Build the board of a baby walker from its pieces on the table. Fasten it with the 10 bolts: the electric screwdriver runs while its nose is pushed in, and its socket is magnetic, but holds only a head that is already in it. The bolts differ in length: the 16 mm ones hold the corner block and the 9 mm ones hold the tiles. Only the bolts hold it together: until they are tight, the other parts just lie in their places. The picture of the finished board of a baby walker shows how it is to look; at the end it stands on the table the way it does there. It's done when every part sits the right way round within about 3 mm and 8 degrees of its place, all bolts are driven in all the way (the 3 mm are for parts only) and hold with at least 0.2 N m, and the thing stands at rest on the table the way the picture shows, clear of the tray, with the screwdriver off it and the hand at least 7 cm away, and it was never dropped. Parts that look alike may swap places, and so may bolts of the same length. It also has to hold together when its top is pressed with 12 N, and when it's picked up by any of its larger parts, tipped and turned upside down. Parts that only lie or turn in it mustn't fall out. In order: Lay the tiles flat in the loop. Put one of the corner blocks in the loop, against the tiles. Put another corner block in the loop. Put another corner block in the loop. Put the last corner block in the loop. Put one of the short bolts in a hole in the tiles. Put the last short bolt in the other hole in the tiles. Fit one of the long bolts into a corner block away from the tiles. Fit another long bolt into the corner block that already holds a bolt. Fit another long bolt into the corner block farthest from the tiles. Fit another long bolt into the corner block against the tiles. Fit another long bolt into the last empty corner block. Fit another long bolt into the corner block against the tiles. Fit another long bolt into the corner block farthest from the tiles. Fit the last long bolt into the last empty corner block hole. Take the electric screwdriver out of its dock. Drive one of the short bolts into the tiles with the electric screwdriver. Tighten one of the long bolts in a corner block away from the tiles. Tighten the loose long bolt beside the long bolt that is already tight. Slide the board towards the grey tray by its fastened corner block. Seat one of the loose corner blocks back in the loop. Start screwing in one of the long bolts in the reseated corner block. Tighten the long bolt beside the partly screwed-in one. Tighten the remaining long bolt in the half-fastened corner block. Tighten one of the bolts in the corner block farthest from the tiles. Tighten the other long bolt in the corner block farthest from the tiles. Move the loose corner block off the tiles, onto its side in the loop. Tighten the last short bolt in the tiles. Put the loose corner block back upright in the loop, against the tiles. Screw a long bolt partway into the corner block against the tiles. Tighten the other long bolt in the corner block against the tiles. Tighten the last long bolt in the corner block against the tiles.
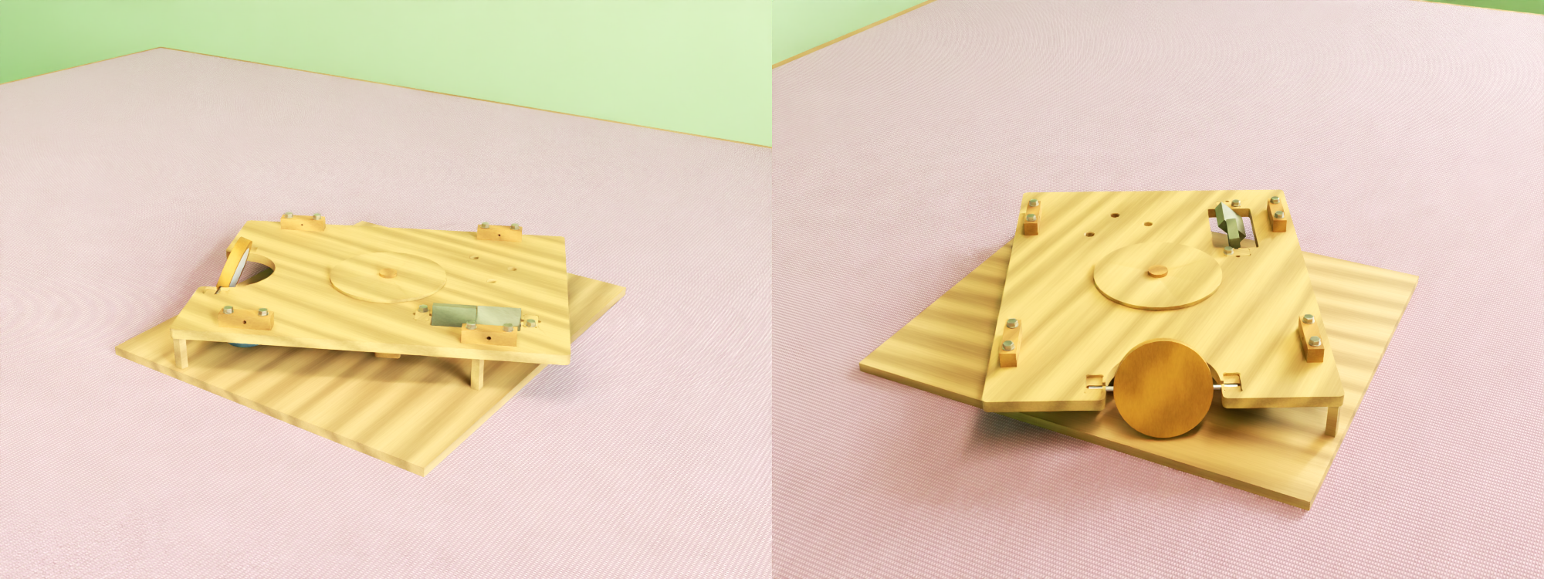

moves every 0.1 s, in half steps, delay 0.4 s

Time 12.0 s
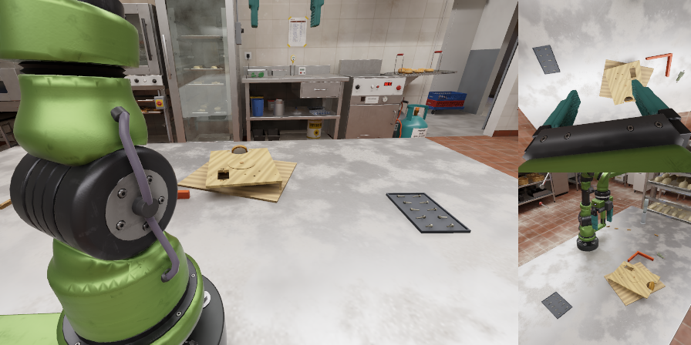C526 R506491369500600500400500497094e470452302

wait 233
R496500504500498500500
R488500516500494500500
R475498531501488501500
R460496547503480500500
R449494559504474501500
R441492565504470501500
R434490567504468501500
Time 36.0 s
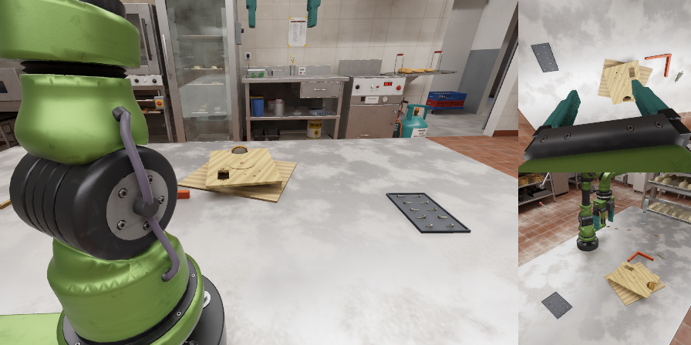C526 R505491370500600500400500495094e470452303

R428488567504468501500
R422486565504470501500
R418486558504472501500
R412486552504472504500
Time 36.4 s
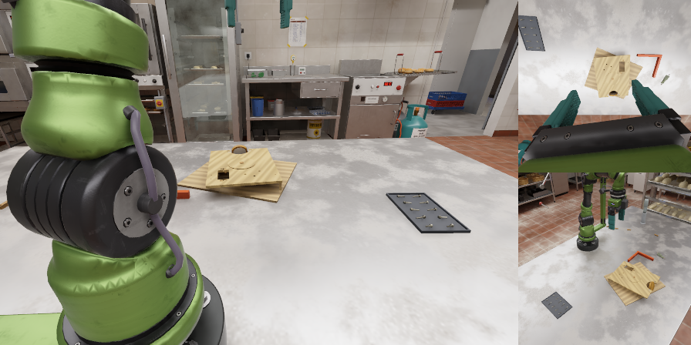C526 R493489383499600502403499474094e470453310

R412490549504470504500
R409496547503470503500
R406504544503472503500
R401512537503474503500
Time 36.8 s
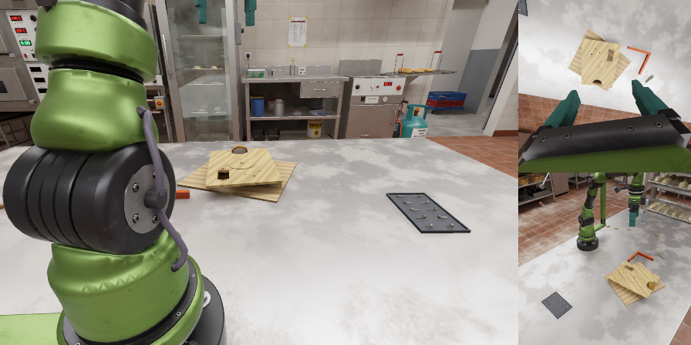C526 R476486396497600504411500454094e469457320

R401522532503474503500
R402532527504474504500
R409542523504476504500
R414552517503476503500
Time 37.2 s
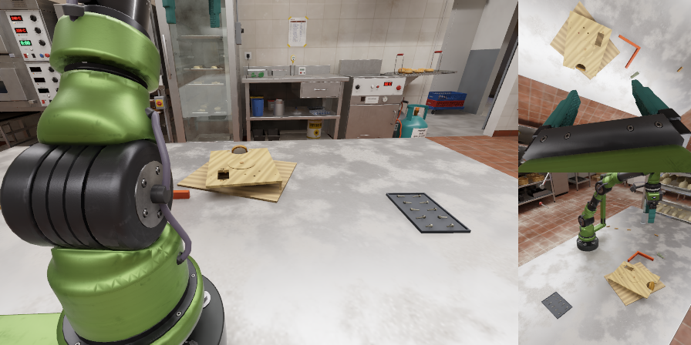C526 R459486405494600505422499438094e465463332

R418562512503478503500
R421568509503482503500
R427570506503484503500
R434576502501484501500
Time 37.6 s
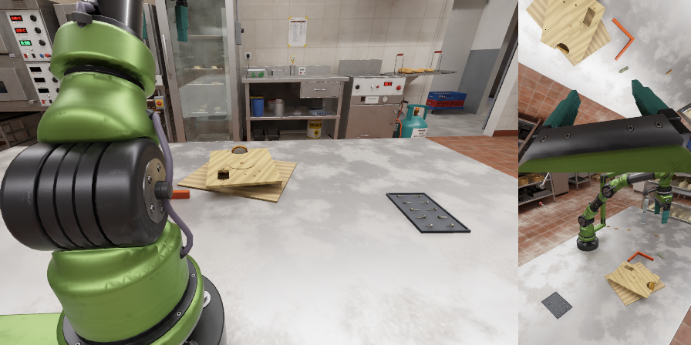C526 R438492411491599506435499424094e458467337

R442582498501484501500
R453588498501488501500
R465592500501490501500
R472598501501492501500
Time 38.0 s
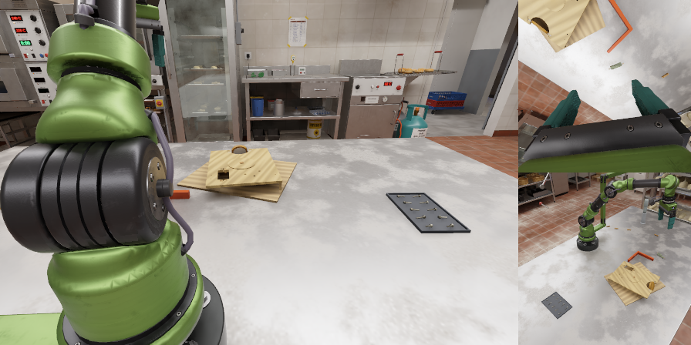C526 R419509413489599506448500415094e454468338

R475602501500494503500
R474604498500494503500
R474602498501494501500
R473602500501494501500
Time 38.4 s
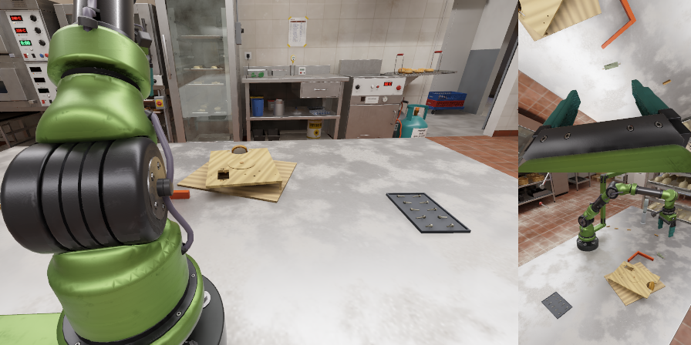C526 R411525412488599506455500411094e452469339

R474604498500494500500
R477600495500494500500
R480590495501494501500
R484570499501496501500
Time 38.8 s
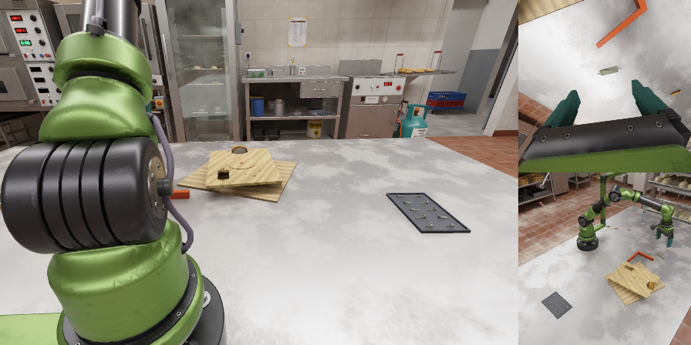C526 R405547412486599506459500409094e451473343

R487548499
R493524502
R497510500
hold
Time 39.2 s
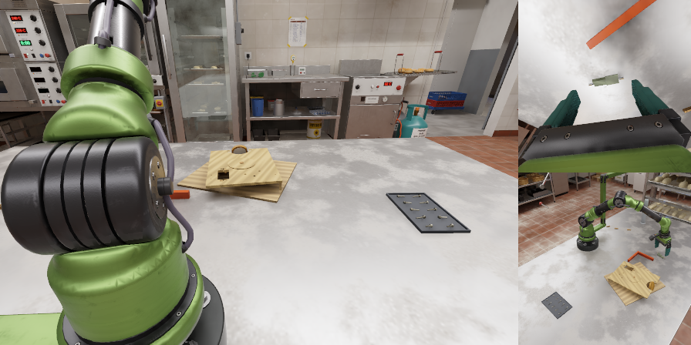C526 R400571411485599505464500407094e448480349

R500500500500498500500
hold
hold
hold
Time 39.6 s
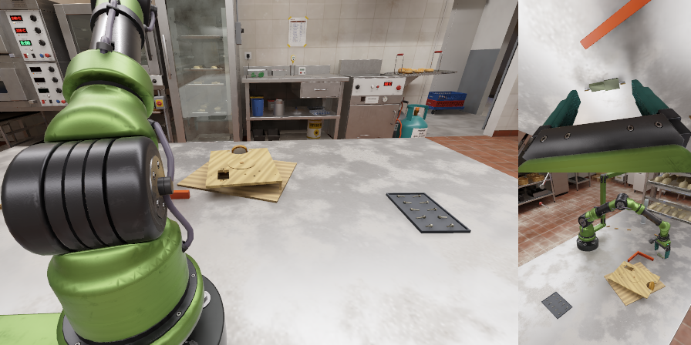C526 R398575411485599505464500407094e446484351

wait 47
R500504500e507502504
R500508500
R500510500
R499510501
R499512501
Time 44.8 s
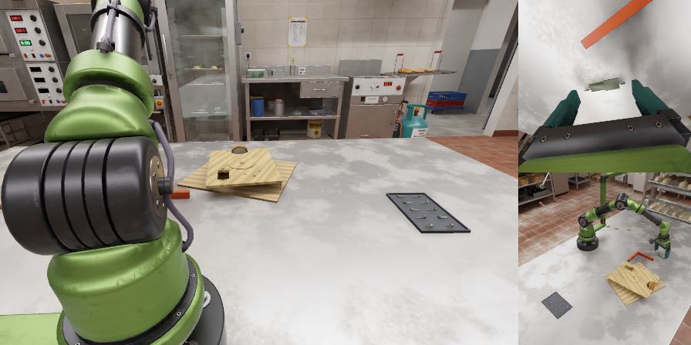C526 R398575411485599505465500406094e446484351

R499512501
R497512500
R499512499
R501510499
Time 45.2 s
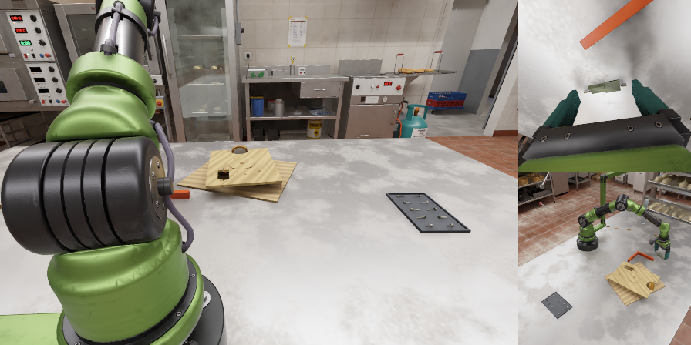C526 R398578412485599505465500406094e447485352

R501510499
R500510500
R499510499
R500510500
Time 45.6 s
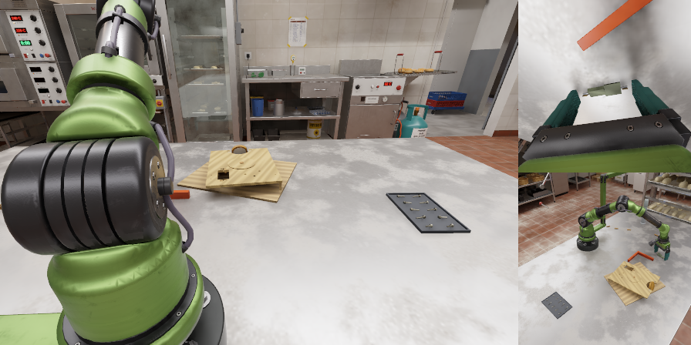C526 R398580412485599505465500406094e446486353

R500500500
hold
hold
hold
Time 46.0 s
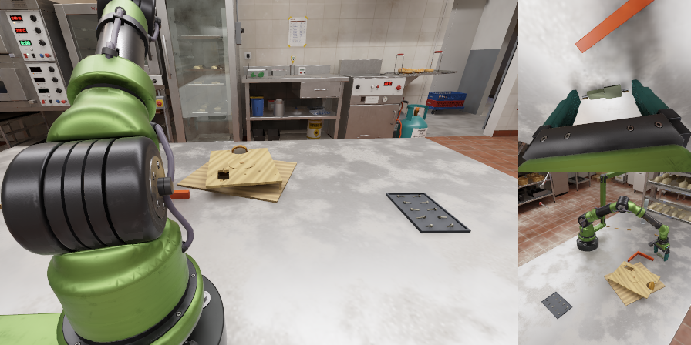C526 R398582412486599505464500407094e446487353

hold
hold
R500500500500500500494
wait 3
R500500500500498500494
hold
R500500500500500500494
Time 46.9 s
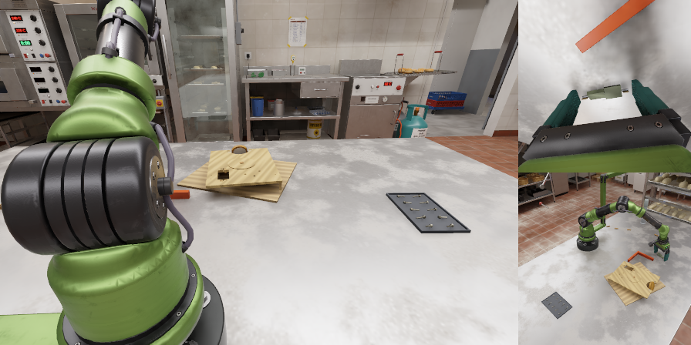C526 R398581412486599505465500406088e446487353

hold
hold
hold
R500500500500500500494
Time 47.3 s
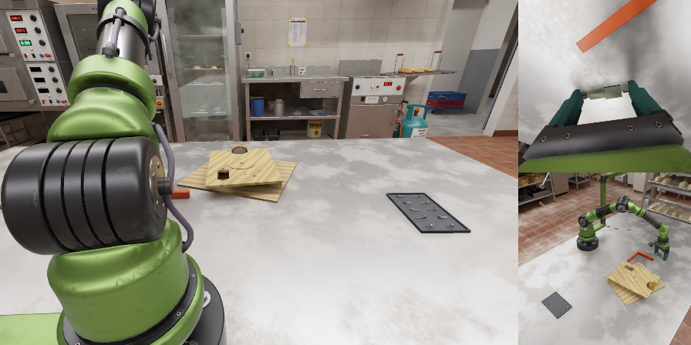C526 R398581412485599505465500406080e446487353

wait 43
R500498500
R499494501
R497486500500504500500
R499482499499512499500
R501480499497524497500
R501484499496538499500
R501490499494550497500
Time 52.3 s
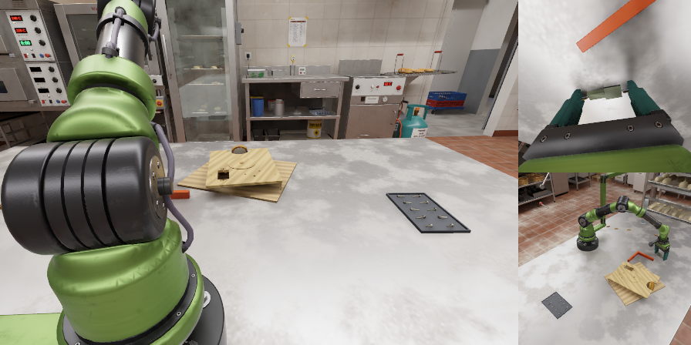C526 R398581412485599505465500406080e446487353

R501496499493558496500
R500498500494562495500
R500500500496564496500
R501500501496564496500
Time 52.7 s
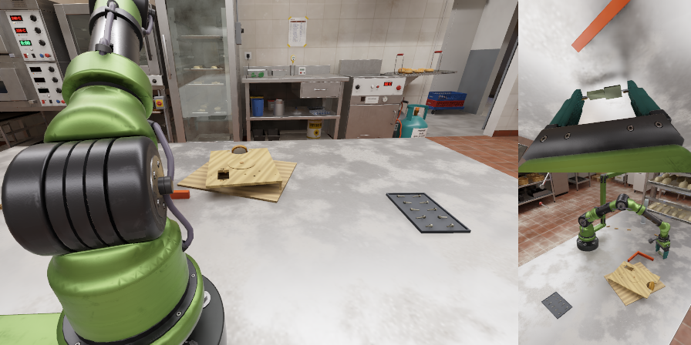C526 R398577412487599506453499411080e445485351

R503500500496564496500
R501500499497564497500
R500500500498564496500
R500500500500564494500
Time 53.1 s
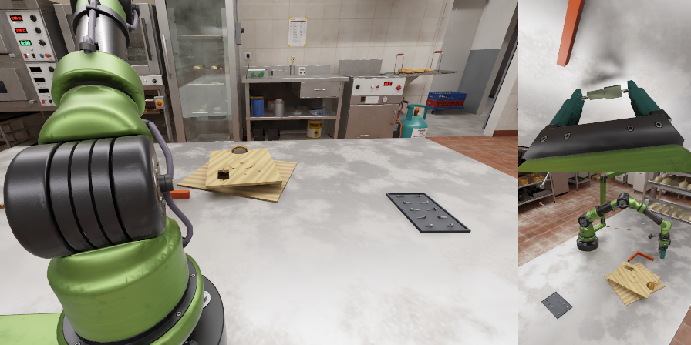C526 R398577411493600506417497444080e439484349

R501500499501564496500
R501500499501564496500
R500500500501564496500
R500502500503564497500
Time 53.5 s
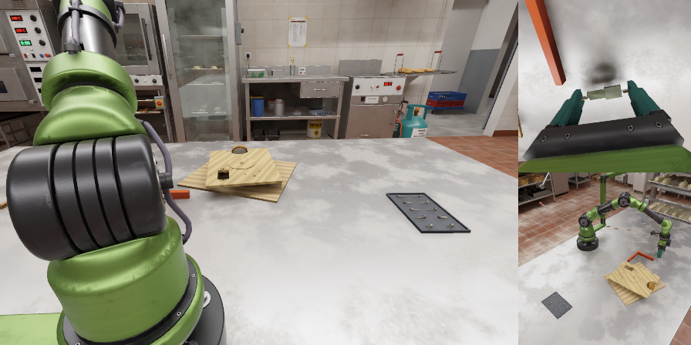C526 R399576411499600505401499489080e434485348

R500502500506564497500
R500504500504564496500
R500504500504562496500
R500504500507562495500
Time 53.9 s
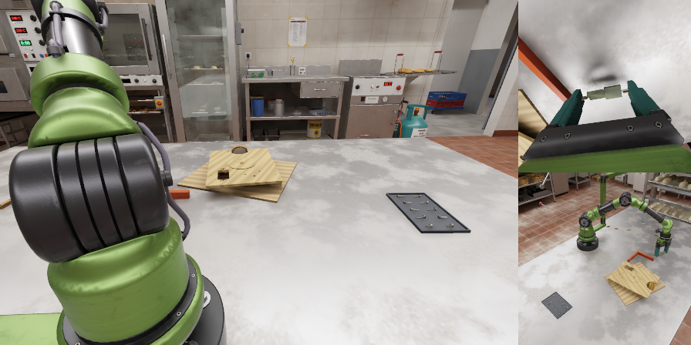C526 R399577411505600505407503535080e429487346

R500504500507556495500
R501504501506548497500
R501504499504534498500
R500504497504520498500
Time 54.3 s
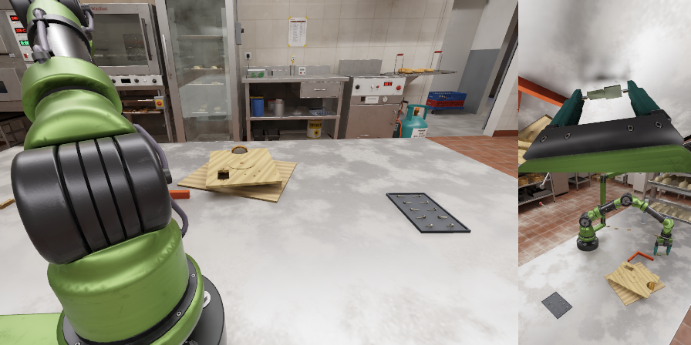C526 R399577411510599505433503574080e424489344

R501502499501510499500
hold
R500500500500500500500
hold
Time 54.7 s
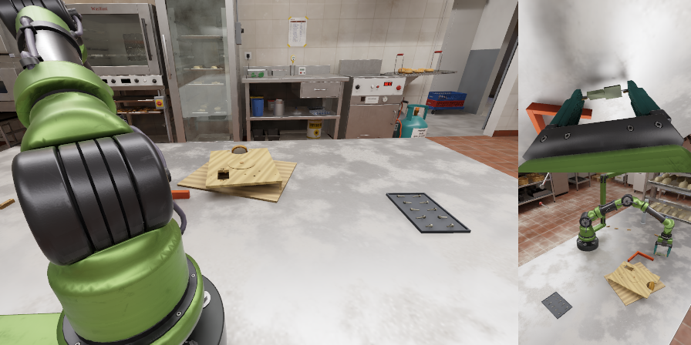C526 R399578411514599505463501593080e421491343

hold
hold
R500502500
R500506500
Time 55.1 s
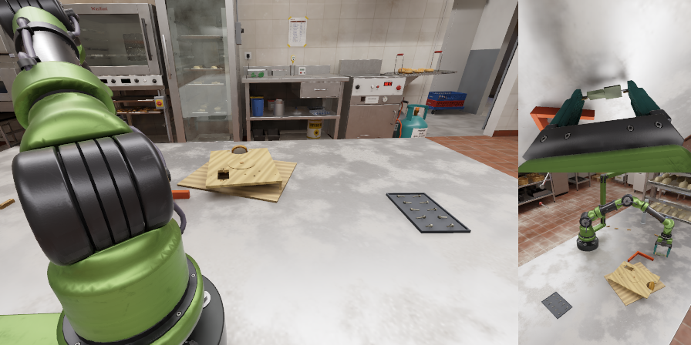C526 R399578411515599505467500594080e420491343

R500510500
R501512499
R501512499
R500510500
R499510501
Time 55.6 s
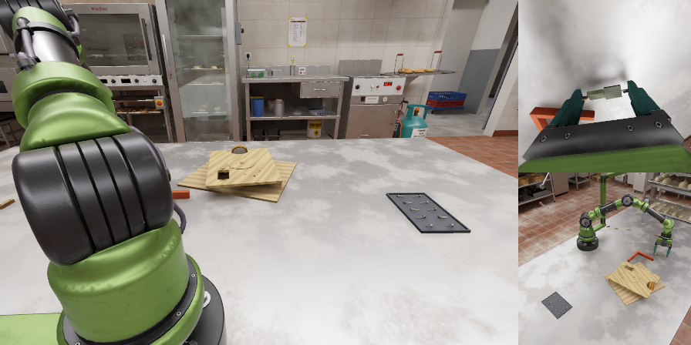C526 R399579411515599505467500594080e420491343

R499510501
R500500500
hold
hold
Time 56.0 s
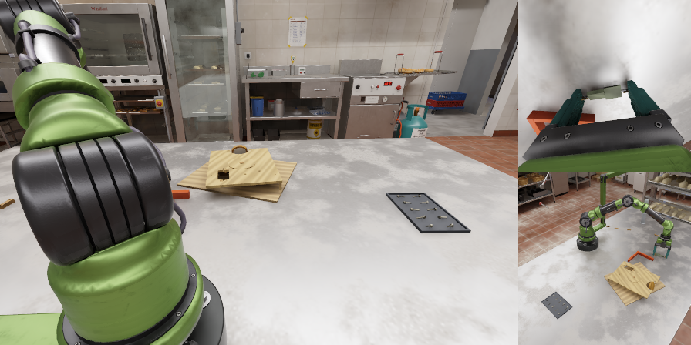C526 R399581411515599505467500594080e420492343

hold
hold
hold
hold
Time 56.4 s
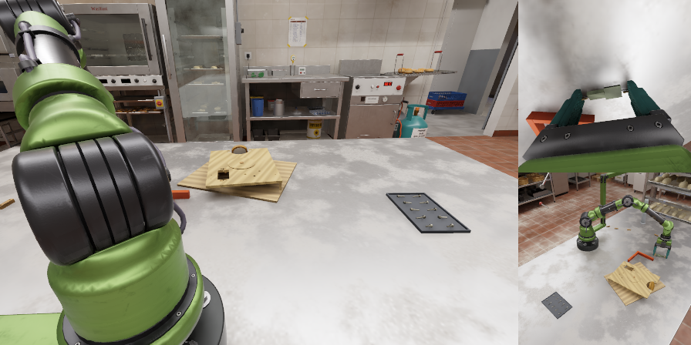C526 R399581411515599505467500594079e420492343

R500500500500500500515
hold
hold
hold
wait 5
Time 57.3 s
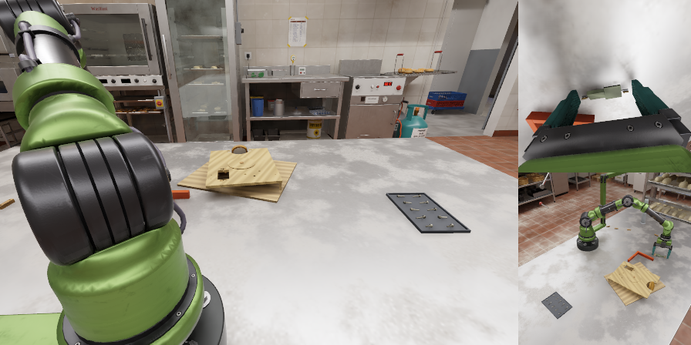C526 R399581411515599505467500594094e420492343

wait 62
R501496501
R501488501
R501478501499500504500
R503470500495500512494
R506470500491500524500
R506474503485500538500
R507482504480500549500
R509488505479500556504
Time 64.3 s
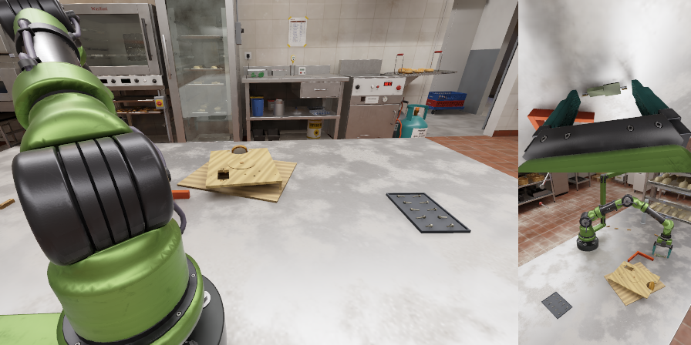C526 R399579411514599505467500594094e420491343

R509494505479500562504
R509498505478502563504
R511500502478502563504
R513502501480500563504
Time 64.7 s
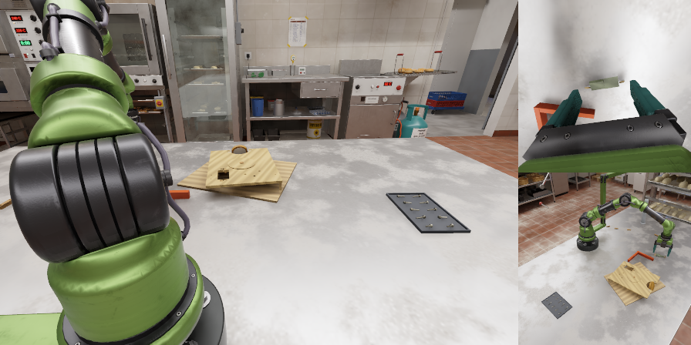C526 R400574411489599494467502594088e432486347

R510502501482500559504
R506502503484502553504
R504502504488502540506
R504502501493500526500
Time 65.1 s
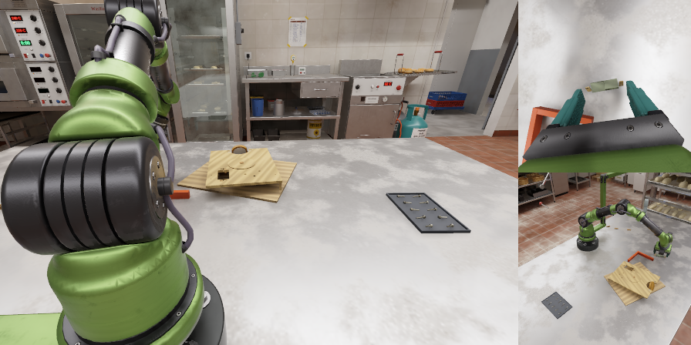C526 R402573412447582480467502594076e451491357

R503502500496500513500
hold
hold
hold
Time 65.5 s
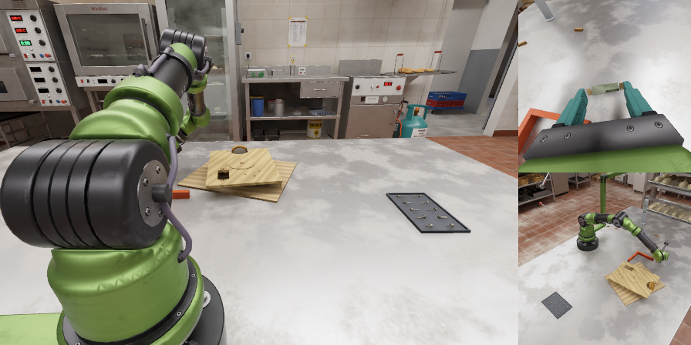C526 R404573413420553472467500595066e464503363

hold
hold
hold
hold
hold
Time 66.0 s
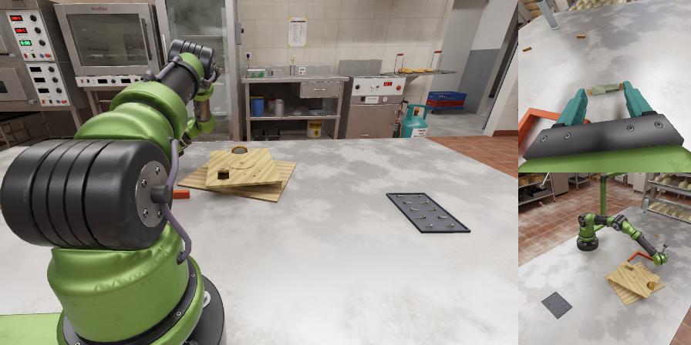C526 R404574413417548472467500595066e465506364

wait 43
R500502500
R497504497
R496506496
R493506496500498500500
R491506498
R491508498
R493508496
R493508496
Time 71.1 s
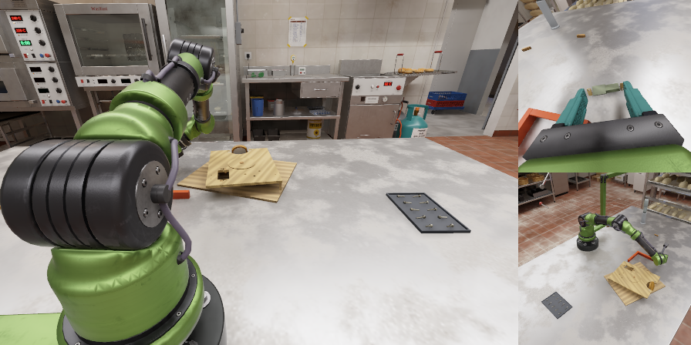C526 R404574412417548471467500595066e465506364

R491508498
R491508498
R493508499
R494506497
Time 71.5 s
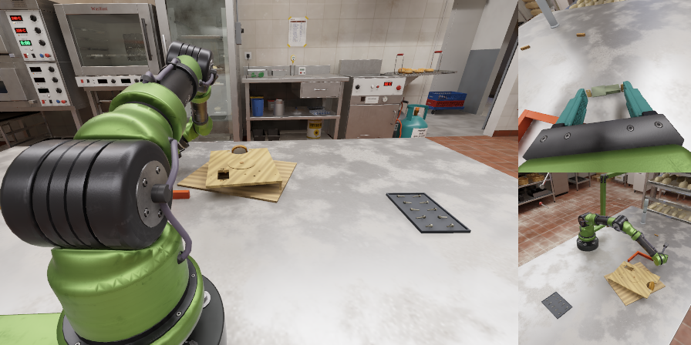C526 R402576412417548471467500594066e464507364

R494504497
R494502497
R496502499
hold
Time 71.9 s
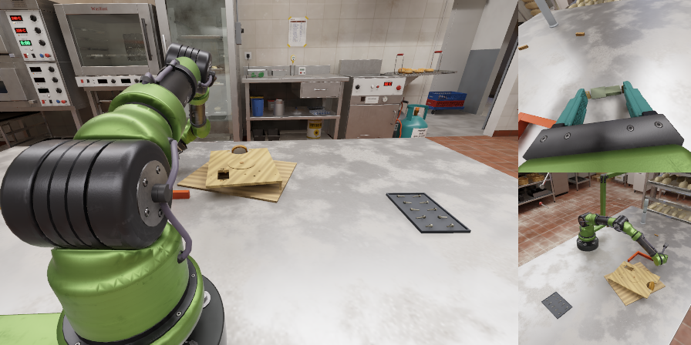C526 R401578411417548471467500594066e463508364

hold
R500500500
hold
hold
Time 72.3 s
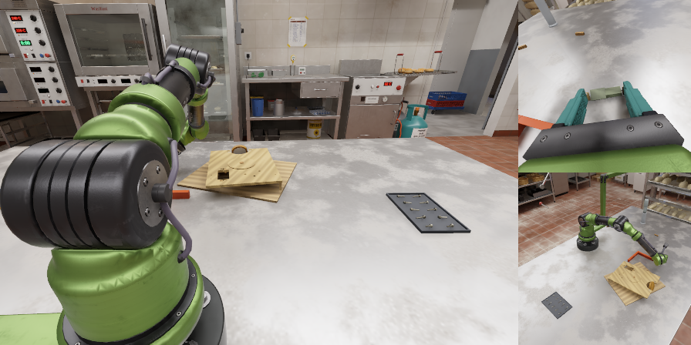C526 R399578411417548471467500594066e463508364

R500500500500500500495
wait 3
R500500500500500500495
hold
R500500500500500500495
hold
hold
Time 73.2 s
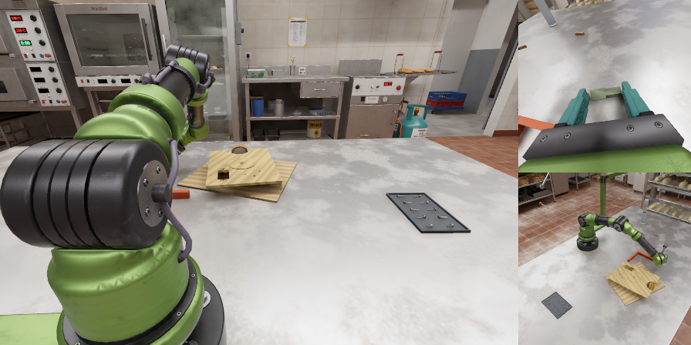C526 R399578411417548471467500594061e463508364

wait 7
R500496500
R499492501
R501482501
R510470501500500497500
R524458500504502493500
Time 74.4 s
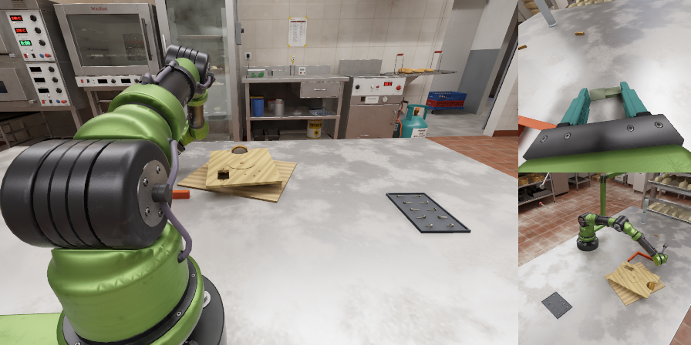C526 R399578411417548471467500594056e463508364

R542452498509506487500
R559456497512508481500
R573462497513508474500
R582470493514508470500
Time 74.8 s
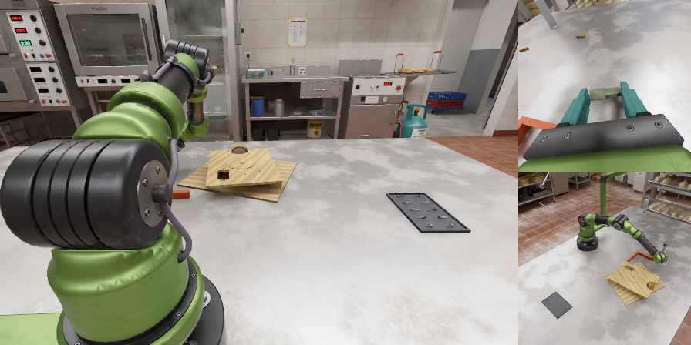C526 R400575411418549471467500594056e463505364

R589476489515510468500
R593484487514510467500
R590490484511510464500
R587496482510508463500
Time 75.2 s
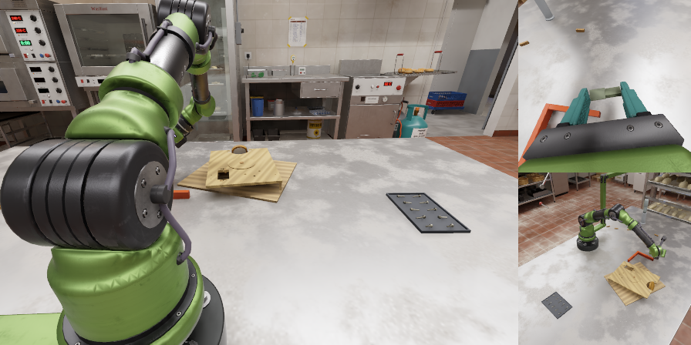C526 R412565410424562480472496596056e466489357

R587500479508508461500
R589504473507508460500
R588506469504508460500
R583510465502508459500
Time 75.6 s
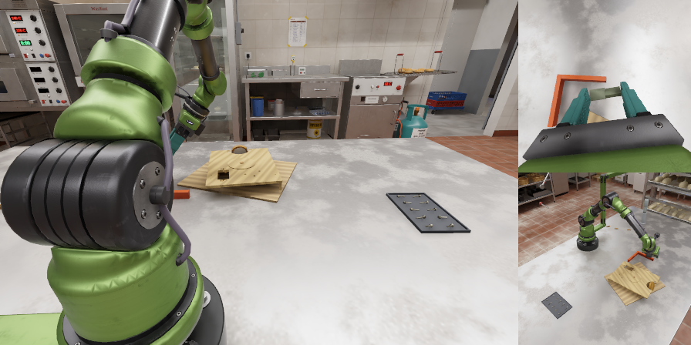C526 R431561408440580493478492597056e467475346

R579514464501508460500
R573518464498508463500
R566518466496506466500
R551516471496504475500
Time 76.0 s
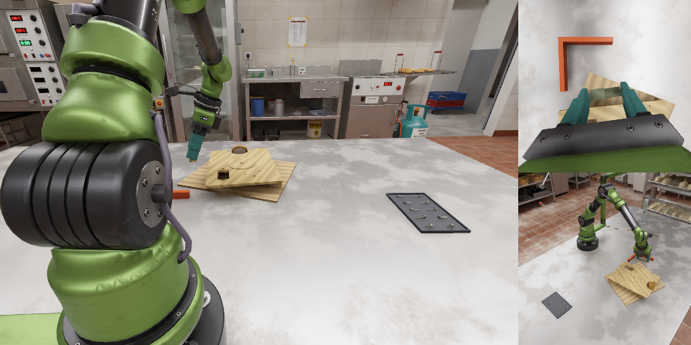C526 R450562402465594500482493598056e465466337

R534512480496504483500
R518508489498502490500
R507504495
R501500499
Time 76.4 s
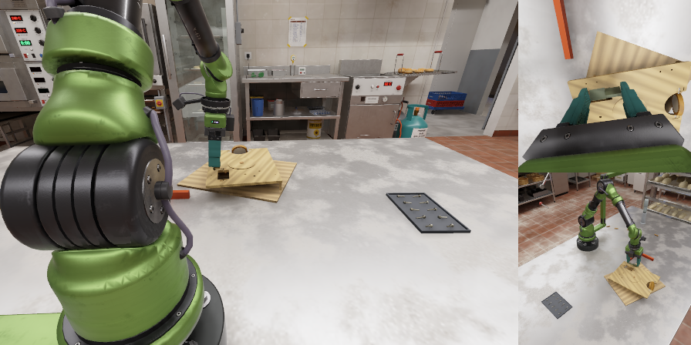C526 R466565395491600501485498599056e461463332

hold
hold
hold
hold
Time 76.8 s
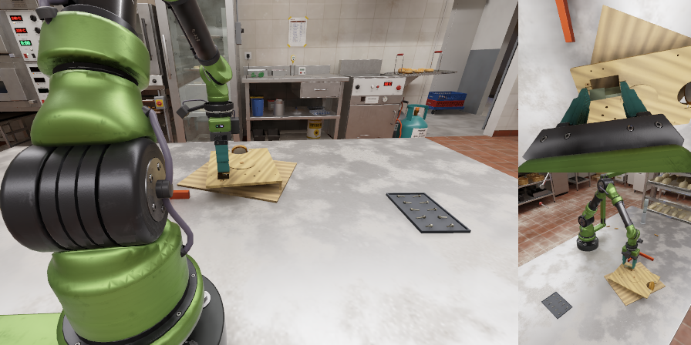C526 R471567392500600500487500599056e460463331

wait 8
R500502500
R496504499497500500500
R491506498496500499500
R490506499496498499500
R491506498494498500500
R494506497
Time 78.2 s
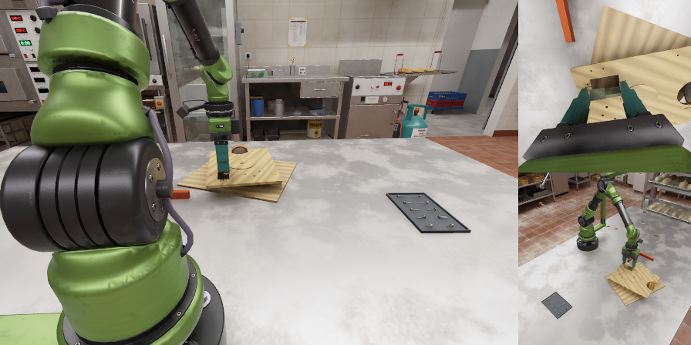C526 R471567392500600500487500599056e460463331

R496506499
R499508501
hold
R500502503
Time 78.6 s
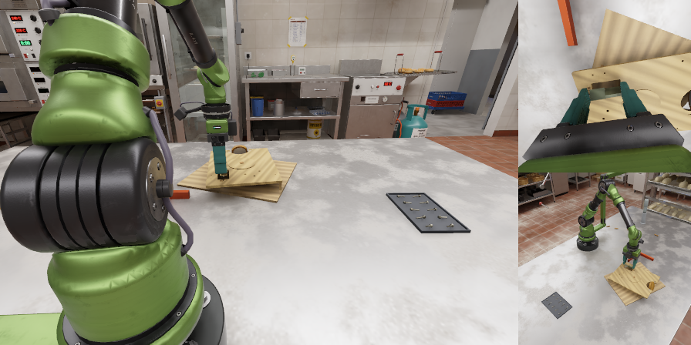C526 R469568391500600496486504599056e459464333

hold
R500502503
R500502503503500500500
hold
